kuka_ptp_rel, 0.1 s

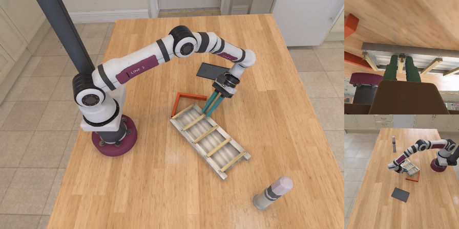R joints -22 71 57 -49 114 -51, 365 100 794, -53 -42 -74, 62 -78 0, 14. Camera 282 -392 1489, -7 57 -82, 100 3 -6

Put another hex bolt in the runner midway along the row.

; hold
